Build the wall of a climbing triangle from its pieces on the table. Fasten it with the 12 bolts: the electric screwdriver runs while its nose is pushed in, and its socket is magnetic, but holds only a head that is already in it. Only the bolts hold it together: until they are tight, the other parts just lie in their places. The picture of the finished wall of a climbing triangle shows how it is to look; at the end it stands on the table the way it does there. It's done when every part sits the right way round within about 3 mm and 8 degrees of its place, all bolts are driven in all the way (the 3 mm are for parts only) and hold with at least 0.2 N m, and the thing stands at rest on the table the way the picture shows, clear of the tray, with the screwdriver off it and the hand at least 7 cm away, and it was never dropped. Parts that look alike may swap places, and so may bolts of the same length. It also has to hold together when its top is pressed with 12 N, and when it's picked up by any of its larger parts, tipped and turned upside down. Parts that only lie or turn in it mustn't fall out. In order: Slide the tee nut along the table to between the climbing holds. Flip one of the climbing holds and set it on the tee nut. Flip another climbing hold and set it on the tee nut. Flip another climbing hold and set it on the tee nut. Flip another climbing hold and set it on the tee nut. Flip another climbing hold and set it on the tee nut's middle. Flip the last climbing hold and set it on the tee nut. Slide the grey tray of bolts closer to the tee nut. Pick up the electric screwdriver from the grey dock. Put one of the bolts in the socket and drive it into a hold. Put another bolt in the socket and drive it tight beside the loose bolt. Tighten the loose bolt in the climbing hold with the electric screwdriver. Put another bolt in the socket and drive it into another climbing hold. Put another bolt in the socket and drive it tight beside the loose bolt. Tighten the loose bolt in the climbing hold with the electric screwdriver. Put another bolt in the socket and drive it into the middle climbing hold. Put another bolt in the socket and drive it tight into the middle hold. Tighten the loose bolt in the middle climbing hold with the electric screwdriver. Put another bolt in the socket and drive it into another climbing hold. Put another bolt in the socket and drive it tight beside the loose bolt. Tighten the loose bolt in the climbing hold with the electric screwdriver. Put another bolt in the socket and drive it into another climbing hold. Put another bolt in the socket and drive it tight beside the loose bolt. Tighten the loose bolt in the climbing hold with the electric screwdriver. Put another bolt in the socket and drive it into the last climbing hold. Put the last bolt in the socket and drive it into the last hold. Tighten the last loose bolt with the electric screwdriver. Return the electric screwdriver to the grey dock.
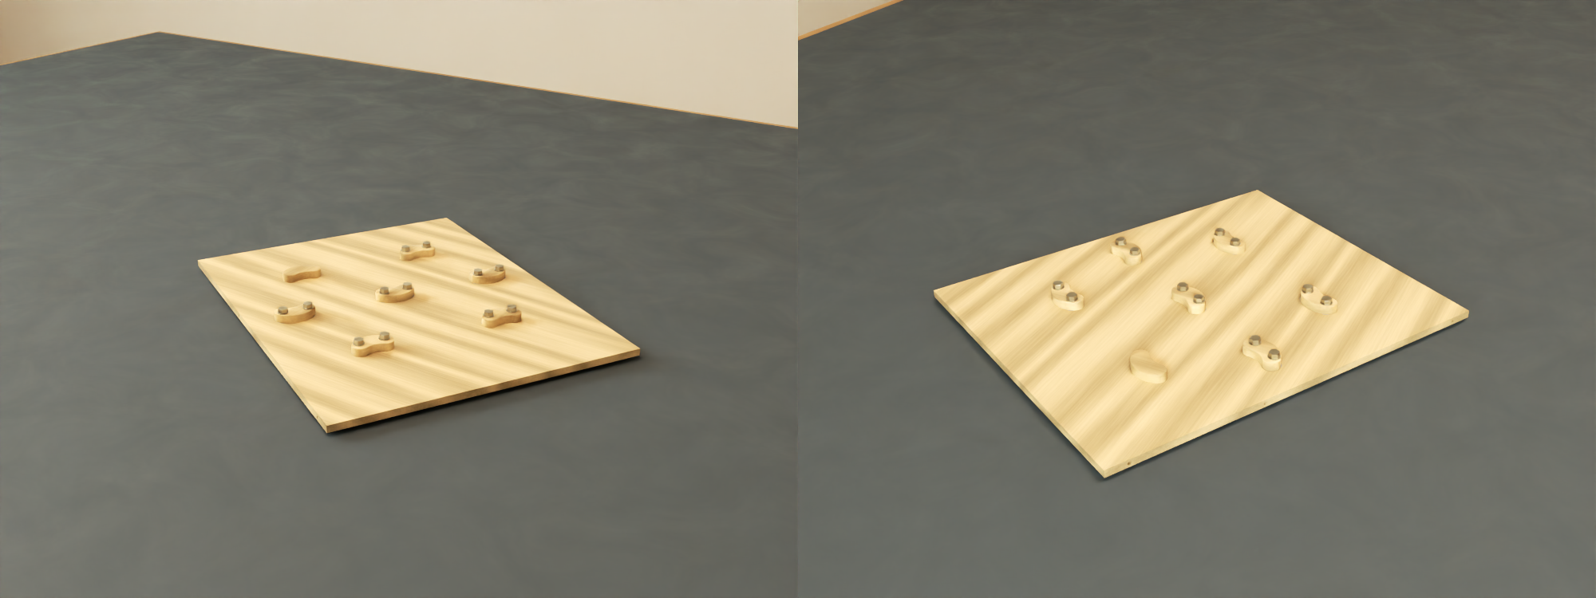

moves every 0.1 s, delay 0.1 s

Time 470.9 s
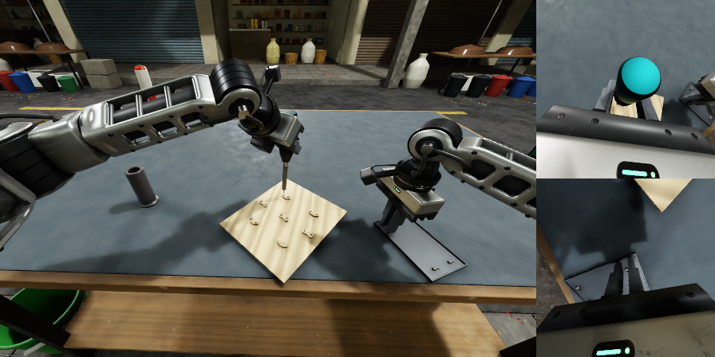C537 R566594328500600500482500598012e612552274 L510558357543571556580500439035e419536306

R500496500
R501491500500500500497
R506490501
R514494503
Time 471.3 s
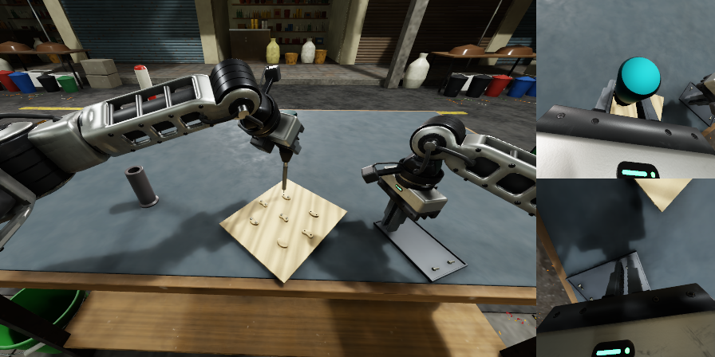C537 R566592327500600500482500598008e612551274 L510558357543571556580500439035e419536305

R515498503
hold
hold
hold
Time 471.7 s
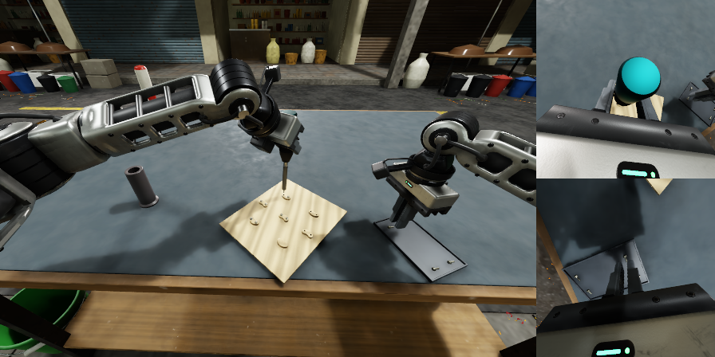C537 R570591328500600499482501598008e614550272 L510558357543571556580500439035e419536306

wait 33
R501501500
R501503501
R501505501
R500505501
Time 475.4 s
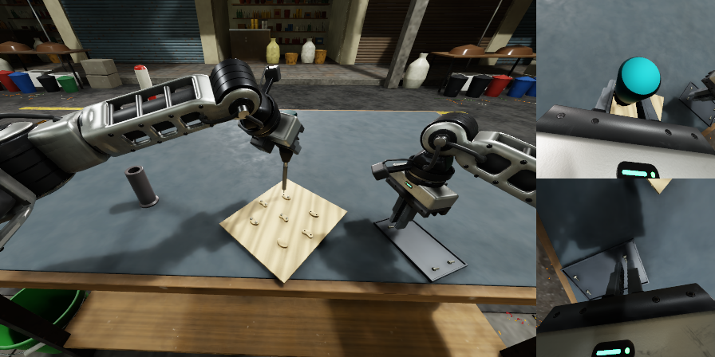C537 R571592329500600499482501598008e614550272 L510558357543571556580500439035e419536306

R500505501
R499505501
R499505500
R500505499
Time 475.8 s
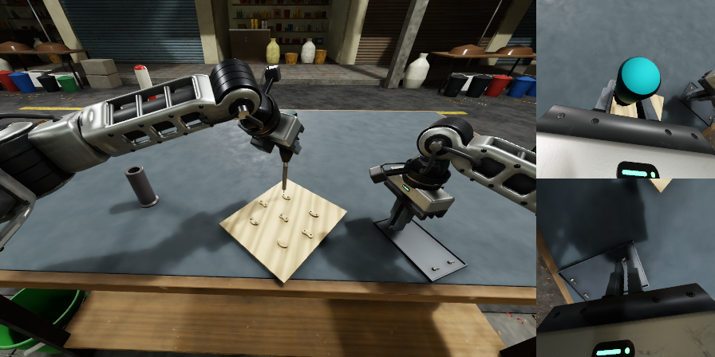C537 R571594329500600499482501598008e613551272 L510558357543571556580500439035e419536305

R500505499
R501505500
R500500500
hold
